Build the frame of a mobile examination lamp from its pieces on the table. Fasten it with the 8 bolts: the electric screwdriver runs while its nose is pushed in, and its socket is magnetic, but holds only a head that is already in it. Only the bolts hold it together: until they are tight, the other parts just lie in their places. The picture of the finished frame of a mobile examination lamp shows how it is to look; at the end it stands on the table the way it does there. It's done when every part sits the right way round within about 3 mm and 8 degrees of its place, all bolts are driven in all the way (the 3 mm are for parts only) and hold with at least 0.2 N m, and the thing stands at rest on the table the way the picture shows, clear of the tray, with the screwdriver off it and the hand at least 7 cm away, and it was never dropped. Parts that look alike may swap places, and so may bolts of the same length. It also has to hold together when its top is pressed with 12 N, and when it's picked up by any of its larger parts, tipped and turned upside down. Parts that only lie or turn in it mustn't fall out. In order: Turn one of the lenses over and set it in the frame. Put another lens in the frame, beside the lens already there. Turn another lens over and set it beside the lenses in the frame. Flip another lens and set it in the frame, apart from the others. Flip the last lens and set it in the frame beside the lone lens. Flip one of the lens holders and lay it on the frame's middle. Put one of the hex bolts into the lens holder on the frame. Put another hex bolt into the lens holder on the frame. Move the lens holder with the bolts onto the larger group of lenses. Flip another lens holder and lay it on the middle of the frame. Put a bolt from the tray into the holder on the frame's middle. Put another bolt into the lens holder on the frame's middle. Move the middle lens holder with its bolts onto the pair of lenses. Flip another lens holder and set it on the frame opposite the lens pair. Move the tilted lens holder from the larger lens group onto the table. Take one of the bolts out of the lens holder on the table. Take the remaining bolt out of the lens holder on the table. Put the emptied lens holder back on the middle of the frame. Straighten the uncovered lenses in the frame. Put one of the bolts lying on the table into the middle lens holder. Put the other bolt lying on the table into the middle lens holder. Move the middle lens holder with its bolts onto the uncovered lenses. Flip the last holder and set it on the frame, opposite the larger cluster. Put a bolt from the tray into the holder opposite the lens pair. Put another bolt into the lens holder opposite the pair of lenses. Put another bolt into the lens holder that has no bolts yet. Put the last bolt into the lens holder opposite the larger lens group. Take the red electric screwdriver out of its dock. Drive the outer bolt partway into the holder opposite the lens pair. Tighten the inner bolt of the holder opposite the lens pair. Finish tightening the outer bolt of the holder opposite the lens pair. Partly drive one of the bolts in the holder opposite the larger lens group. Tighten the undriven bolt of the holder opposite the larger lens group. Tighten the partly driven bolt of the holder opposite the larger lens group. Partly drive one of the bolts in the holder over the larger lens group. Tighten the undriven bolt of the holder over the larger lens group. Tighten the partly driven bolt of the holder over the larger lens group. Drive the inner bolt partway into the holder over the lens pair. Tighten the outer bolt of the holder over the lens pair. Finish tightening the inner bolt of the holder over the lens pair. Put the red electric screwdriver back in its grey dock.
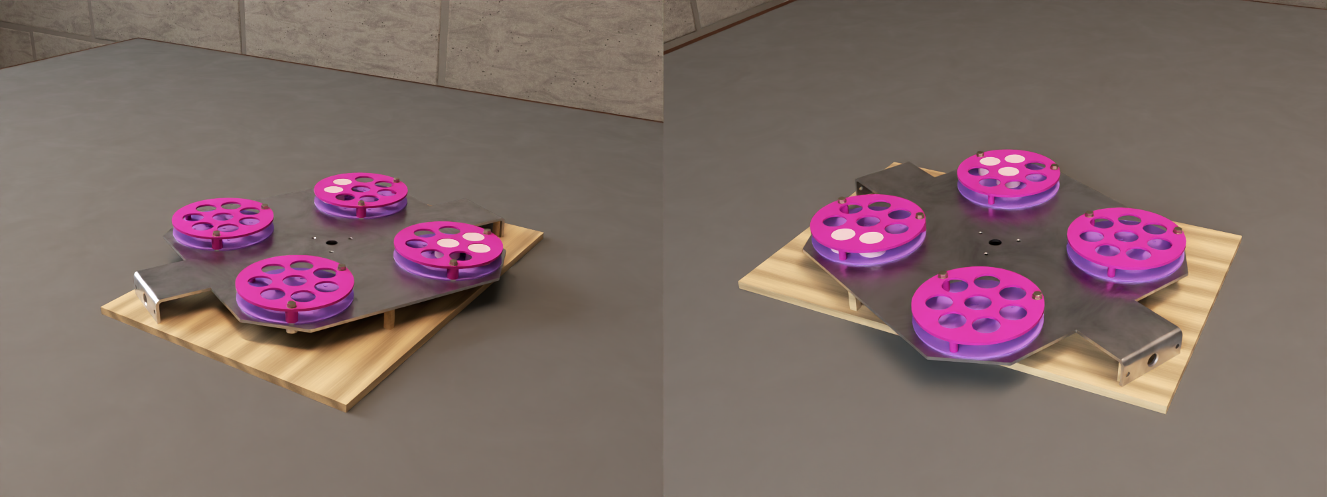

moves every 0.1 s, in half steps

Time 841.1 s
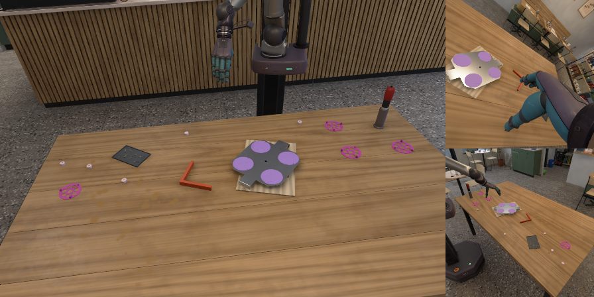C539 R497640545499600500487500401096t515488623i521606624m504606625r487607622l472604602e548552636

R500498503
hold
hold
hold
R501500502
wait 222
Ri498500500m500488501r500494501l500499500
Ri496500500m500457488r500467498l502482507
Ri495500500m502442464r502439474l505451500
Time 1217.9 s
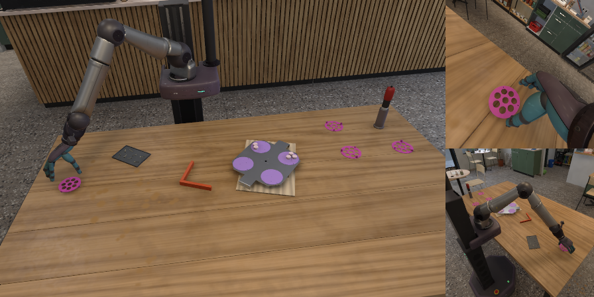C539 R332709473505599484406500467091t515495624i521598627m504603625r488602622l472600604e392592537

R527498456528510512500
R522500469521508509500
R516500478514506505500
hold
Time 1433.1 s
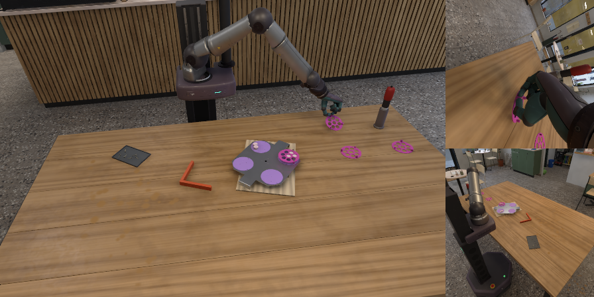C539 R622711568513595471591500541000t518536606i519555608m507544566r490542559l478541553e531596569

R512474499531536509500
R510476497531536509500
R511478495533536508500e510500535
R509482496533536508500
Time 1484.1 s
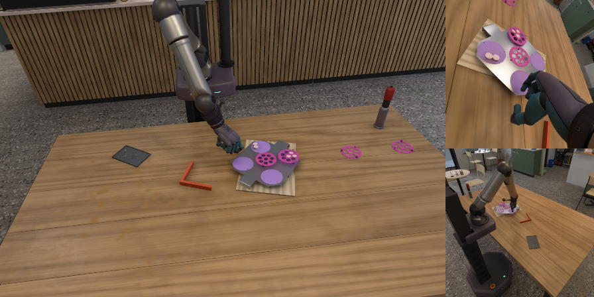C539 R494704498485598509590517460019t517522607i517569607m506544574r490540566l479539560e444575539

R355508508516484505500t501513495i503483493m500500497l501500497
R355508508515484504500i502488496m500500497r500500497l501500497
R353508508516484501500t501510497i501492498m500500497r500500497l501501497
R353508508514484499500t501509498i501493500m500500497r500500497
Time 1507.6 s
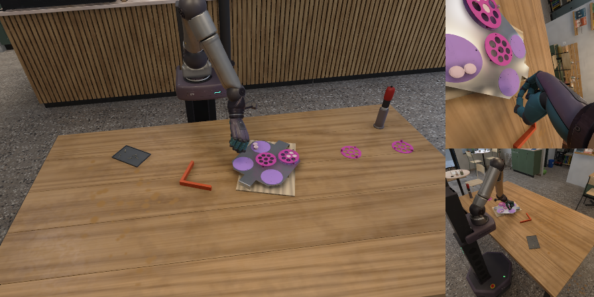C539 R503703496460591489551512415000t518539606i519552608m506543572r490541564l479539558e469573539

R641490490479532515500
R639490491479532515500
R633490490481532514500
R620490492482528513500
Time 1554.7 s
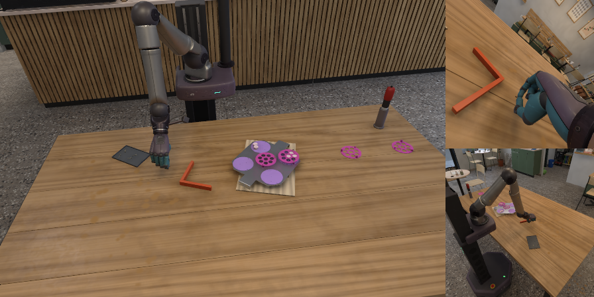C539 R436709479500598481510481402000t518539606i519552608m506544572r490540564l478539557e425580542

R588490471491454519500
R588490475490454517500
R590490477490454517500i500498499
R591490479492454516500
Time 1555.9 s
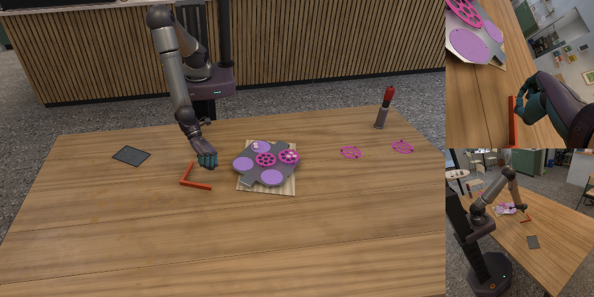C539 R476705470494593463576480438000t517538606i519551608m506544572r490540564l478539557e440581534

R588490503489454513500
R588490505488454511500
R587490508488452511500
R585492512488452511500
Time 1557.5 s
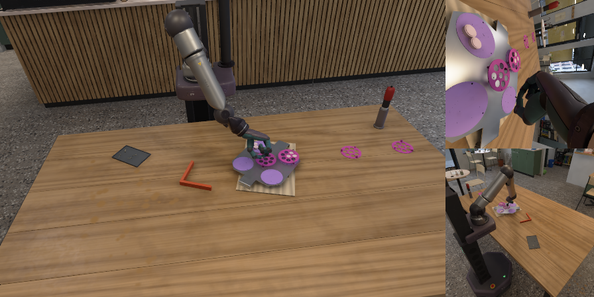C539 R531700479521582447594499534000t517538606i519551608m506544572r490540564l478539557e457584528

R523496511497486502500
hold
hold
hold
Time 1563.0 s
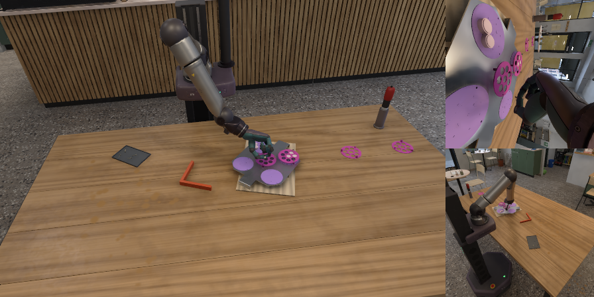C539 R534703482530568433592499539000t517539606i519551608m506544572r490540564l478539557e452590524

R491524509455500483500
R490524507459502485500
R491524509466502487500
R495524506
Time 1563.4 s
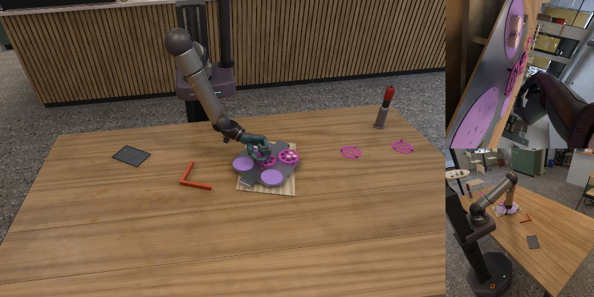C539 R533706482534547419592500539000t517539606i519551608m506544572r490540564l478539557e456597519

R496520505486500495500
R500514503t500501500
R498508501
hold
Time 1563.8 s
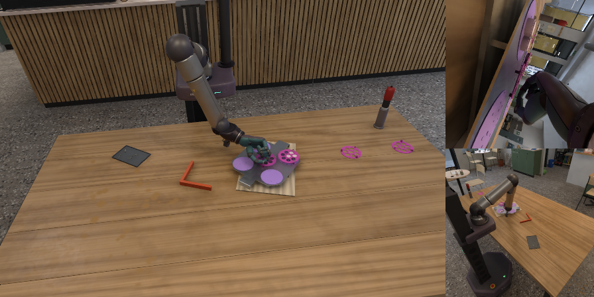C539 R533709482535544417592500539000t517539606i519551608m506544572r490540564l478539557e457601517

hold
R498500501
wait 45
R500498503
hold
hold
hold
R498498501
hold
hold
hold
hold
hold
hold
hold
hold
hold
hold
hold
hold
hold
hold
hold
hold
hold
hold
hold
hold
hold
hold
hold
hold
hold
hold
hold
hold
hold
hold
hold
hold
hold
hold
hold
hold
hold
hold
hold
hold
hold
R498500501
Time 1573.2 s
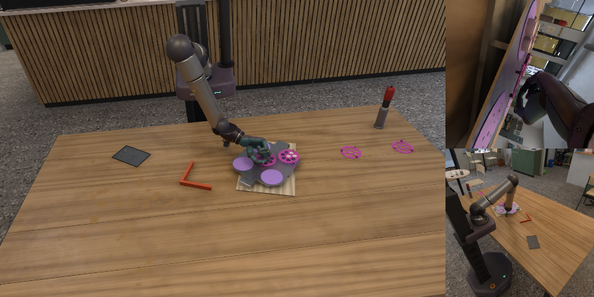C539 R533709482535544417592500539000t517539606i519551608m506544572r490540564l478539557e457601516

R498504501
R498506501
hold
hold
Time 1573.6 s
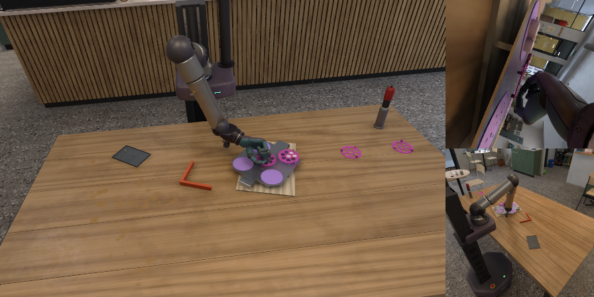C539 R533710482535544417592500539000t517539606i519551608m506544572r490540564l478539557e457602516

hold
hold
hold
hold
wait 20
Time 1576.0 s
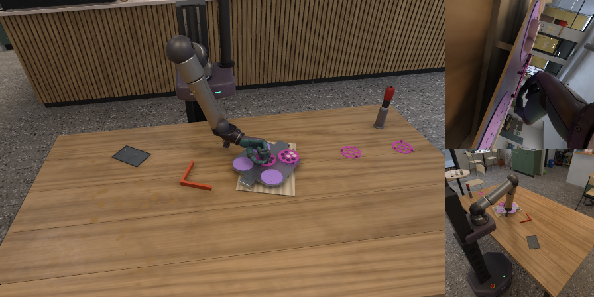C539 R533710482535544417592500539000t517539606i519551608m506544572r490540564l478539557e457602516

hold
hold
hold
hold
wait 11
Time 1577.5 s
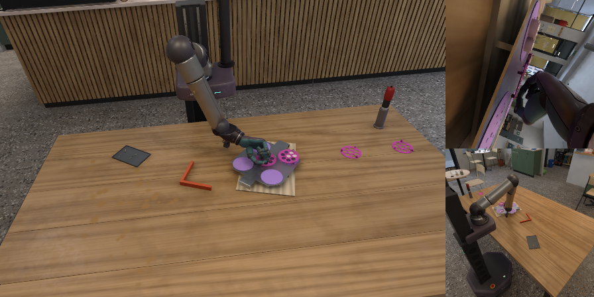C539 R533710482535544417592500539000t517539606i519551608m506544572r490540564l478539557e457602516

hold
hold
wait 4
Ri500499500
Rt500499500i500501500
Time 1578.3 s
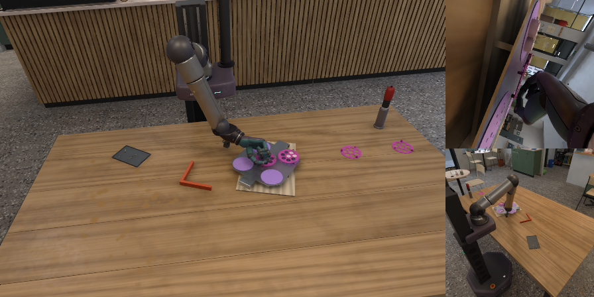C539 R533710482535544417592500539000t517539606i519551608m506544572r490540564l478539557e457602516

Rt500496500i500503500
Rt500494500i499506500
Rt500493501i499510500m500500501r500500501l500500501
Rt500496500
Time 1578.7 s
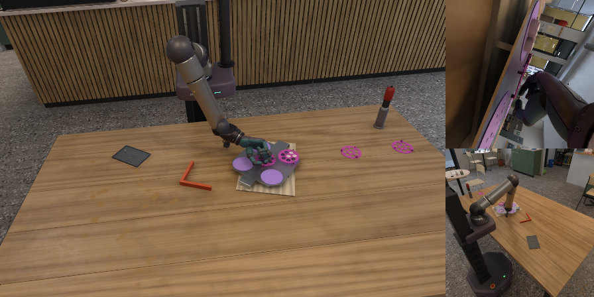C539 R533710482535544417592500539005t517532607i518560608m506544573r490540565l478539558e457602516

Rm500500502r500500501l501500501
Rr500500501l501500501
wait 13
R500492503
R498486504
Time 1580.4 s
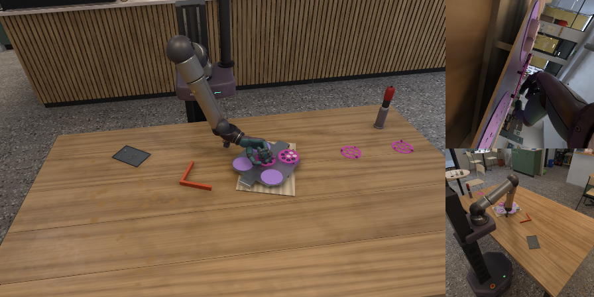C539 R533710482535543417592500539007t517531606i518562608m506544574r490540566l479539559e457602516

R496474505
R495468506
R496468505
R496474505
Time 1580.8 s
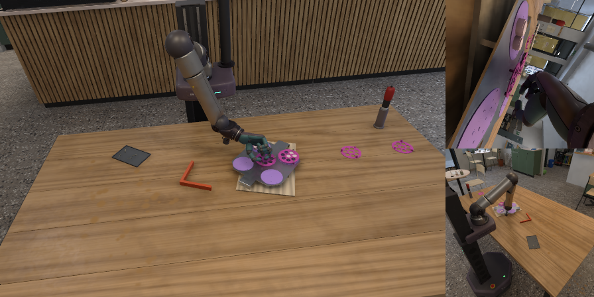C539 R532706483535544417592500539007t517531606i518562608m506544574r490540566l479539559e456598518

hold
hold
R500496503
hold
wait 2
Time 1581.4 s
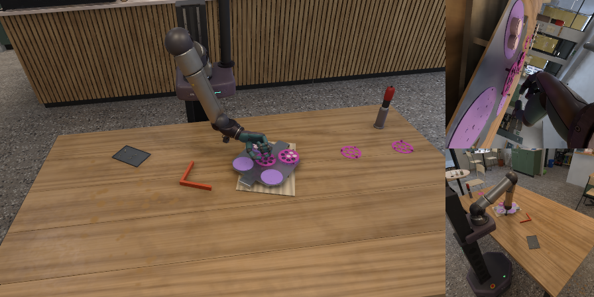C539 R532704483535544417592500539007t517531606i518562608m506544574r490540566l479539559e456597519

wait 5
Rt500499501i499502502m500500501
Rt501492510i498511512m499498512r500499505l500499502
Rt500476518i499527517m498512534r499503528l502496514
Rt500468515i503536511m497543546r497530552l499512540
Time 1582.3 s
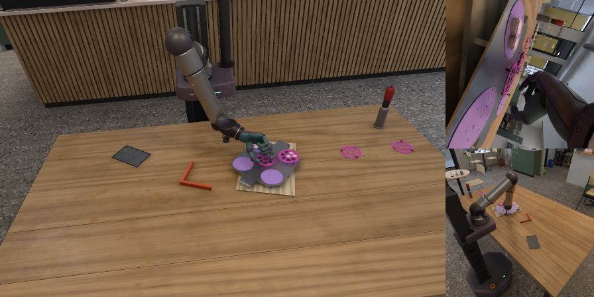C539 R532704483535544417592500539037t518515622i516584625m505549601r489540586l480535570e456597519

Rt498468505i502525503m498554534r498562546l493546545
Ri504514499m500542514r499561523l492566524
Rt498491499m501522501r500531503l495546502
Rt499496499i502503499m500512499r500512498l499522493
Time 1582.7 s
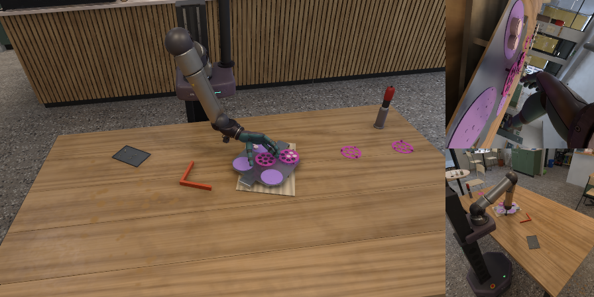C539 R532704483535544417592500539096t516489623i521605624m504601625r488602623l472598605e456597519

Rm500507500l500508496
hold
Rl500501500
Rl500501500
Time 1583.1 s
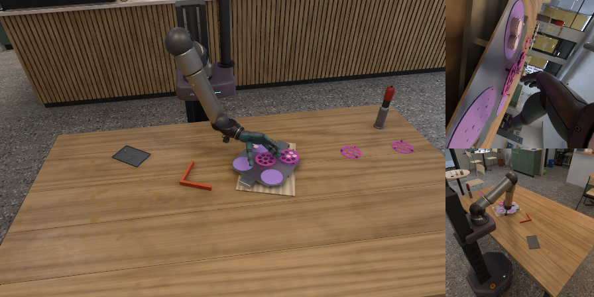C539 R532704483535544417592500539096t515488623i521606624m504606625r487606622l472604602e456597519

hold
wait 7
R498498501504500499500
R500498503507502500500i500499501m500499500
R500496503516502501500
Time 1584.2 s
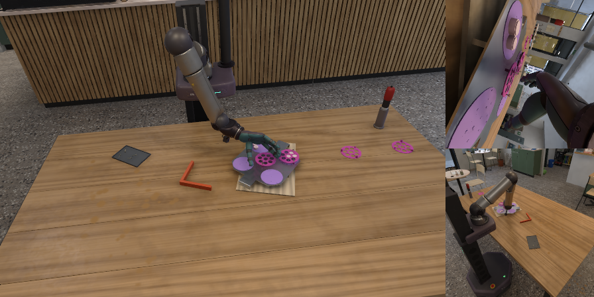C539 R532704483535545418592499538096t515488623i521606624m504606625r487607622l472605602e456596519

R501494504524504500500t500501501r500499500l500499501
R500492507533506501500
R501492509540508501500i500499501m500499500r500499500
R503492510544510500500
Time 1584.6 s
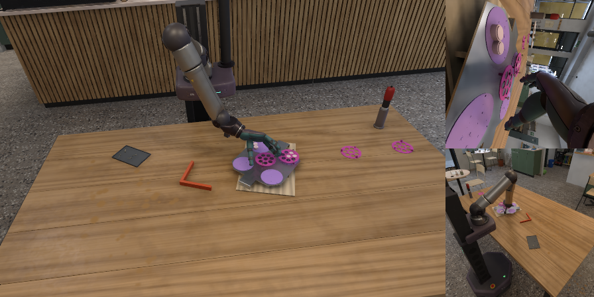C539 R533704484533557425593494536096t515489623i521605624m504605625r487605622l472603603e454593521

R503492508547512500500t500501501m500498500r500499500
R503492508547514500500
R503492508547518503500i500501500r500499500l500499500
R504494509545520504500
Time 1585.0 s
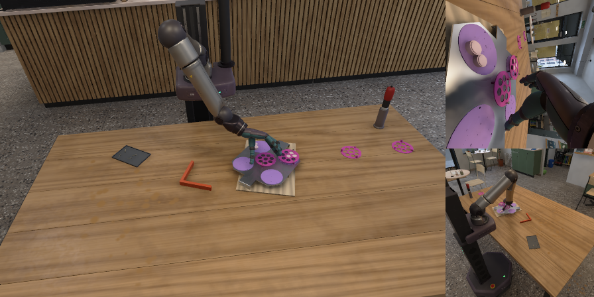C539 R533704486527577441596485524096t515490623i521603625m504604625r488604622l472601604e450591523

R504492509544522506500t500502501r500499500
R506494508542524504500i500499500m500499500r500499500
R504494509542526504500m500500499r500499500l499503499
R504494509541530505500m500498500r500499500
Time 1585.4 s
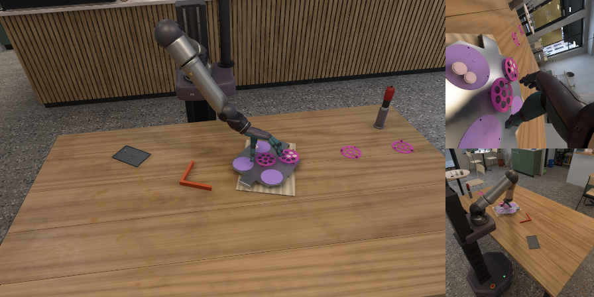C539 R534704488518589458598484508096t515492624i521602625m504603625r488603622l472600604e447591524

R505494511541532505500i500499500m500499500r500499500
R505494511538534505500m500499500
R505496511536536506500
R505496511534538505500
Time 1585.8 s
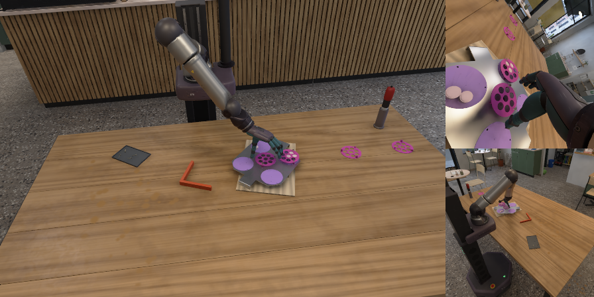C539 R534703490510596473598486489095t515492624i521601625m504602625r488602622l472602604e448590524

R505496511532538504500
R505498511530540503500
R503498510527542503500
R503498510524544502500
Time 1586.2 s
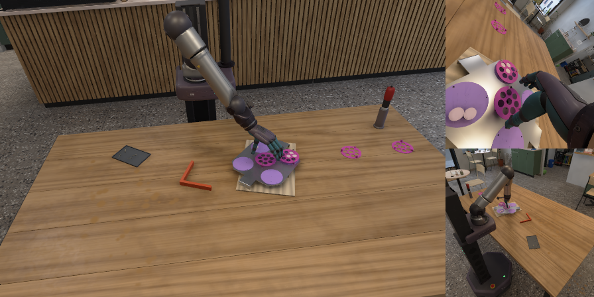C539 R535703492504599488594492466095t515492624i521601625m504602625r488602622l472602604e456585527

R503496510523542501500
R503496508520540500500
R502496506514534499500
R499498506510526500500
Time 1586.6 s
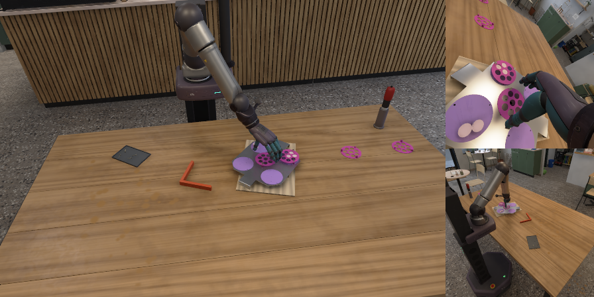C539 R536703493503600499584497446095t515492624i521601625m504602625r488602622l472602604e465580532

R499498506507518500500
hold
hold
hold
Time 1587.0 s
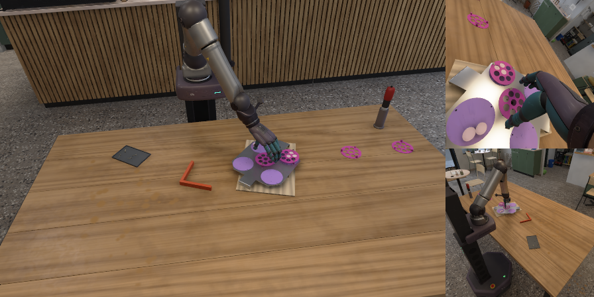C539 R536703494503600502579499439095t515492624i521601625m504602625r488602622l472602604e469579533

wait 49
R498500501
R498504501
R498512501
R497522502
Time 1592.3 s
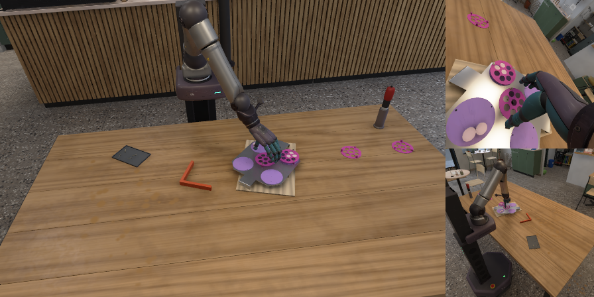C539 R536704494503600502580499439095t515492624i521601625m504602625r488602622l472602604e469579533

R497526502
R497528502
R497526502
R498520501
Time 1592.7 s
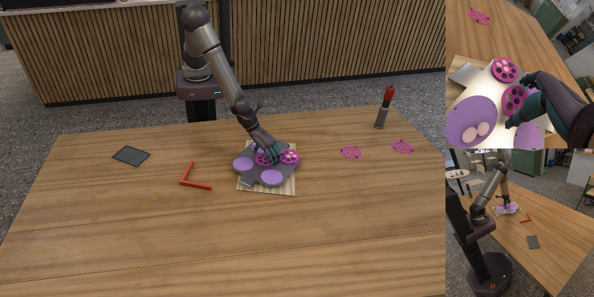C539 R536708494503600502580499439095t515492624i521601625m504602625r488602622l472602604e471581531

R498516501
hold
R497504502
hold
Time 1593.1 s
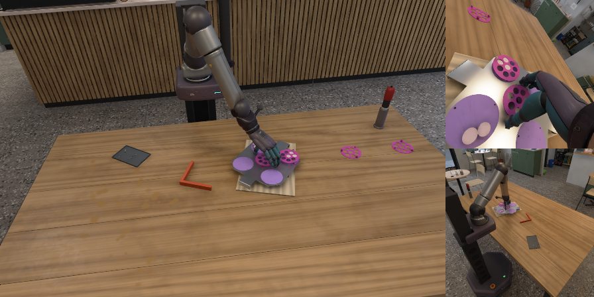C539 R536710494503600502580499439095t515492624i521601625m504602625r488602622l472602604e473583530

hold
R498500501
hold
hold
R498498501
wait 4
Rt500507500i500492500m500492500r500493500l500497502
Rt500504501i500498500m500499500l500495503
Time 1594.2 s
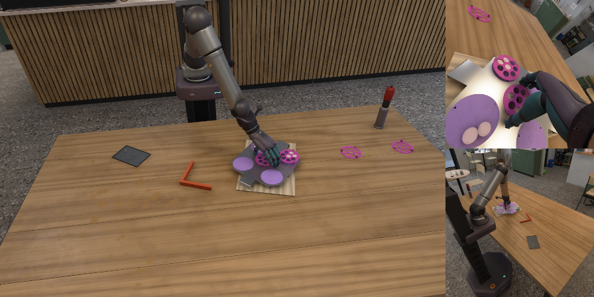C539 R536711494503600502580499439094t515492624i521600625m504601625r488602622l472602604e473583530

Rt500506501i500497500m500498500r500494500l501494503
Rt500507501i500497501m500498501r500495500l501494502
Rm500496500
hold
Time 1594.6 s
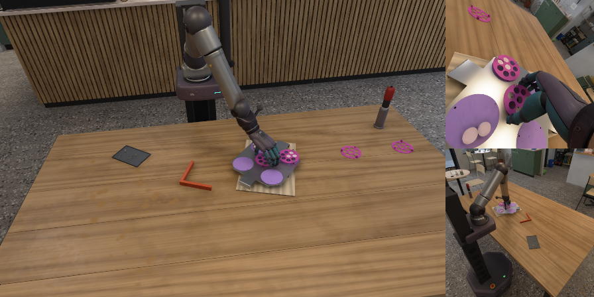C539 R536711494503600502580499439081t516500626i521595626m504597625r488592622l473593608e473583530

Ri500497500m500498500
hold
hold
hold
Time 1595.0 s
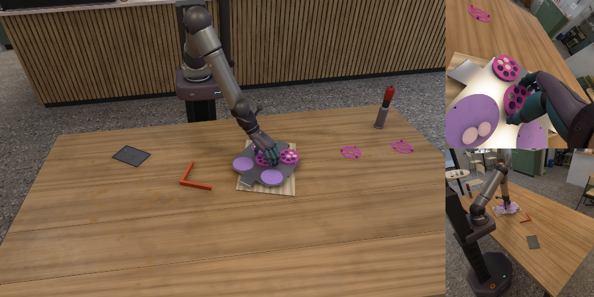C539 R536711494503600502580499439081t516499625i521595626m504597625r488592622l473593607e473583530

hold
hold
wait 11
Rt499505500
hold
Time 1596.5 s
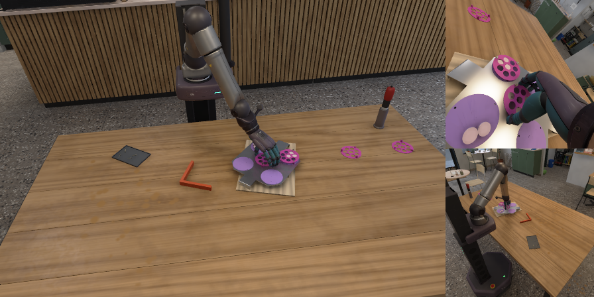C539 R536711494503600502580499439081t515500625i521595626m504597625r488592622l473593607e473583530

Rr500499500
Ri500497500m500498500l500500501
Rt501505500r500498500
Rm500497500l500499501
